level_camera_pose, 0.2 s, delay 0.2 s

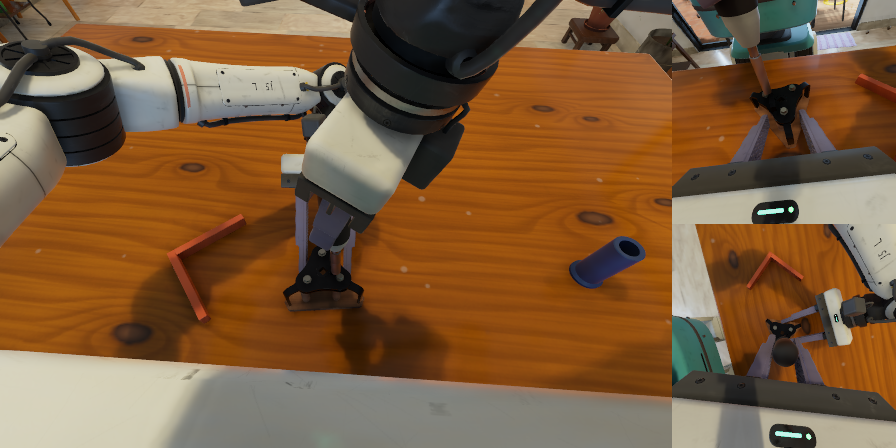R -3 260 174, -23 96 12, 45 0 89, 33. L -17 428 203, -2 65 -76, -100 0 3, 56. Base. Head 4 57. Camera 452, 0 84 55, 100 0 0
R499565293477596512545500589033 L496607301498565424400500503056 B500500500 E500500

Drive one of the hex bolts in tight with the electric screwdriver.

R500567293477597512545500589000 L495610301497567425400500503056
